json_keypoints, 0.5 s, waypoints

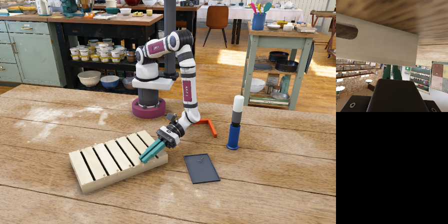R 440 117 814, 76 -55 -34, 57 82 -5, 6. Camera 1113 360 1376, -86 -20 -47, -23 97 0
{"arm": {"points": [348.1, 182.4, 855.8, 432.2, 106.0, 815.1, 447.1, 127.5, 813.8]}}

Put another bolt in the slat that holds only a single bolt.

{"arm": {"points": [348.4, 180.9, 856.2, 428.1, 98.6, 814.9, 451.4, 132.5, 813.0]}}
